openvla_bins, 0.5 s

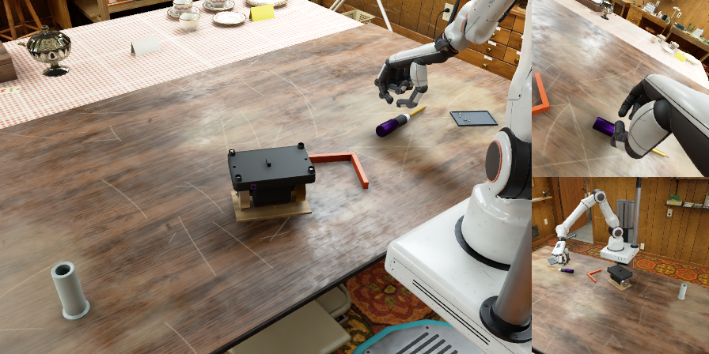R 349 -193 1405, -17 88 45, -69 -43 58, 0, tips 24 51 154, 26 83 157, 9 61 105, -14 57 94, -30 55 85. Camera 766, 0 -80 -60

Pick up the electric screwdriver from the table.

127 128 128 132 127 125 1 128 128 128 128 128 128 128 128 128 128 128 128 128 128 128
